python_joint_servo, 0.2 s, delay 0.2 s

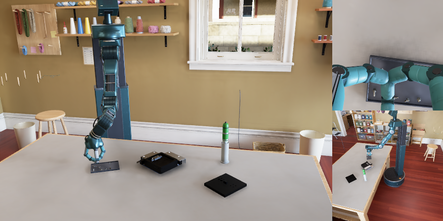R joints 11 32 62 -40 -102 -84, 507 -157 783, -3 1 -100, 40 92 -1, 1, tips 0 -7 135, 8 5 136, -8 5 136. Torso joints 668. Base. Camera 2071 -161 1548, -92 24 -30, 26 97 -3
arm.servo_j([0.200, 0.552, 1.089, -0.697, -1.786, -1.472])
arm.gripper.move(0.001)
arm.move_thumb(0.000, -0.007, 0.135)
arm.move_index(0.008, 0.005, 0.136)
arm.move_middle(-0.008, 0.005, 0.136)
torso.move(0.668)
base.move(0.000, 0.000, 0.000)

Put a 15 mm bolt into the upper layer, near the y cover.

arm.servo_j([0.293, 0.491, 1.245, -0.521, -1.666, -1.772])
arm.gripper.move(0.000)
arm.move_thumb(0.000, -0.005, 0.133)
arm.move_index(0.004, 0.002, 0.133)
arm.move_middle(-0.004, 0.003, 0.134)
